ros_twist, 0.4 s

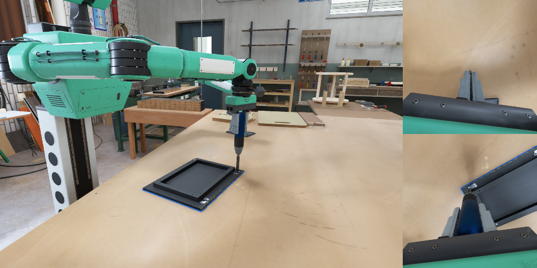R 668 116 171, 0 0 -100, -41 -91 0, 34. L 492 542 50, -23 -23 -95, -91 40 12, 2. Base. Camera 913 -687 391, -43 86 -28, 90 44 0

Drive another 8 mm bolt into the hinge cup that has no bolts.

right_twist: {linear: {x: -0.001, y: 0.000, z: -0.001}, angular: {x: 0.00, y: 0.00, z: 0.00}}
right_gripper: {position: 0.000}
left_twist: {linear: {x: -0.053, y: -0.231, z: 0.011}, angular: {x: -0.61, y: 0.42, z: -0.23}}
left_gripper: {position: 0.001}
cmd_vel: {linear: {x: 0.000, y: 0.000}, angular: {z: 0.000}}
